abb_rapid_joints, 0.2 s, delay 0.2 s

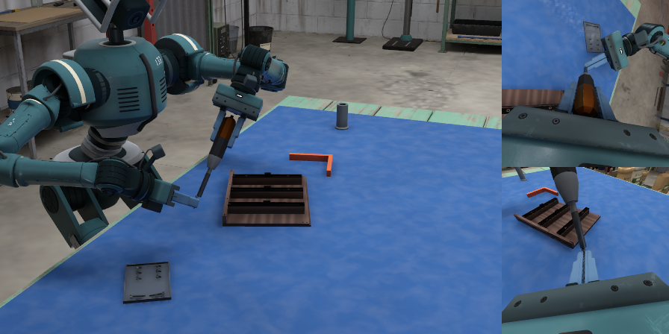R joints 51 70 -57 104 -57 45 -70, 488 -209 106, 32 81 -49, 95 -26 19, 2. L joints 88 11 -68 78 -81 77 8, 492 -101 228, -1 -60 -80, -85 -42 32, 32. Torso joints 274. Base. Camera 1478 -1224 747, -58 73 -37, 78 62 -1
T_ROB_R: MoveAbsJ [50.7,69.5,-56.9,104.4,-56.6,45.4,-70.5], vmax, fine, tool0;
T_ROB_R: g_MoveTo 1.8;
T_ROB_L: MoveAbsJ [88.4,11.3,-67.8,78.0,-81.1,77.1,8.0], vmax, fine, tool0;
T_ROB_L: g_MoveTo 31.6;
Set_torso [274.0];
Set_base [0.0,0.0,0.0];

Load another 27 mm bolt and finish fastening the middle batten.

T_ROB_R: MoveAbsJ [50.6,69.5,-56.8,104.4,-56.5,45.4,-70.5], vmax, fine, tool0;
T_ROB_R: g_MoveTo 0.0;
T_ROB_L: MoveAbsJ [88.6,10.7,-68.0,77.5,-80.7,76.8,13.4], vmax, fine, tool0;
T_ROB_L: g_MoveTo 0.1;
Set_base [0.1,0.1,0.0];
